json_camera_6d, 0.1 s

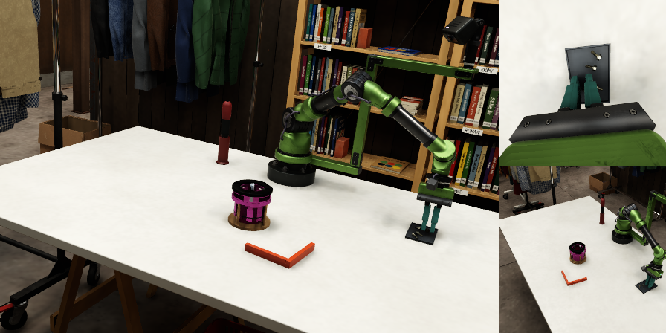R 515 174 1529, -17 98 13, -93 -20 31, 13. Camera 633, 9 -94 -32
{"arm": {"position": [0.515, 0.174, 1.529], "rotation": [-0.327, 0.068, -0.943, -0.930, -0.198, 0.308], "gripper": 0.013}}

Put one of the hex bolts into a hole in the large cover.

{"arm": {"position": [0.515, 0.179, 1.531], "rotation": [-0.327, 0.068, -0.943, -0.931, -0.197, 0.309], "gripper": 0.013}}
